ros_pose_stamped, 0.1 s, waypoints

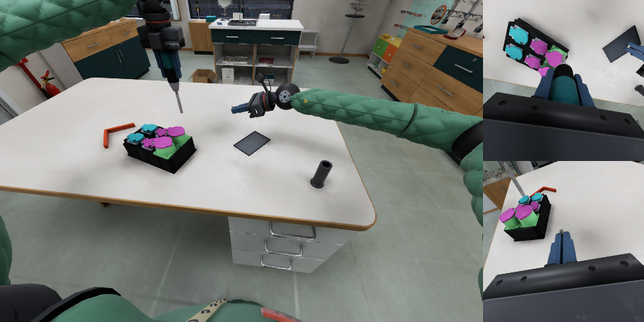R 774 111 159, 16 90 -40, 98 -18 -1, 2. L 708 302 313, 0 1 -100, 0 -100 -1, 36. Base. Camera 143 11 525, 69 8 -72, 12 -99 0
right_pose: {position: {x: 0.7740, y: 0.1107, z: 0.1589}, orientation: {x: -0.642, y: -0.534, z: -0.420, w: 0.355}}
right_gripper: {position: 0.0018}
left_pose: {position: {x: 0.7078, y: 0.3020, z: 0.3130}, orientation: {x: -1.000, y: 0.002, z: 0.001, w: 0.003}}
left_gripper: {position: 0.0356}
base: {forward: 0.0000, left: 0.0000, turn_left: 0.000}

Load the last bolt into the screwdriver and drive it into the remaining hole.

right_pose: {position: {x: 0.7772, y: 0.1278, z: 0.1723}, orientation: {x: -0.580, y: -0.485, z: -0.501, w: 0.421}}
right_gripper: {position: 0.0028}
left_pose: {position: {x: 0.7374, y: 0.2367, z: 0.3278}, orientation: {x: -1.000, y: 0.002, z: -0.002, w: 0.001}}
left_gripper: {position: 0.0291}
base: {forward: 0.0000, left: 0.0000, turn_left: -0.001}
